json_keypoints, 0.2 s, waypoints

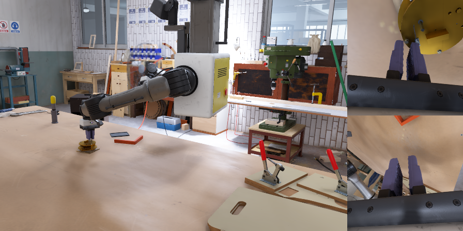R 489 -324 266, -7 60 -80, -34 -77 -54, 14. L 626 61 65, 1 0 -100, 49 87 1, 10. Base. Camera -440 1363 557, 39 -90 -22, -92 -40 1
{"right": {"points": [497.8, -395.1, 361.8, 494.8, -310.8, 274.8, 483.3, -336.6, 256.7]}, "left": {"points": [625.5, 60.6, 184.6, 633.4, 74.1, 64.7, 618.8, 47.9, 64.5]}, "base": [0.0, 0.0, 0.000]}

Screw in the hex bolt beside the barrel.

{"right": {"points": [498.0, -395.0, 361.6, 495.0, -310.7, 274.7, 483.5, -336.5, 256.6]}, "left": {"points": [626.8, 62.3, 182.6, 632.5, 76.9, 62.7, 622.2, 48.8, 62.5]}}
